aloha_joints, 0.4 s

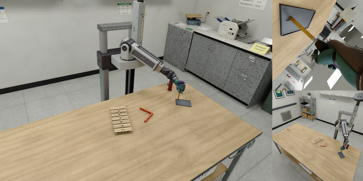R joints -36 66 29 -103 -39 18, 643 230 910, 77 -63 -9, 61 77 -21, 0, tips 36 64 102, 19 31 74, 5 29 74, -8 26 68, -20 28 66. Torso joints 675. Base. Camera 1592 -908 1815, -69 47 -55, 52 85 6
[-0.627, 1.147, 0.029, -1.789, -0.673, 0.321, 0.00, 0.036, 0.064, 0.102, 0.019, 0.031, 0.074, 0.005, 0.029, 0.074, -0.008, 0.026, 0.068, -0.020, 0.028, 0.066, 0.675, 0.000, 0.000, 0.000]

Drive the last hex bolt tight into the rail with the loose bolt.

[-0.614, 1.148, 0.035, -1.790, -0.659, 0.322, 0.00, 0.033, 0.066, 0.101, 0.021, 0.031, 0.069, 0.005, 0.029, 0.074, -0.008, 0.026, 0.064, -0.018, 0.029, 0.052, 0.675, 0.000, 0.000, 0.000]
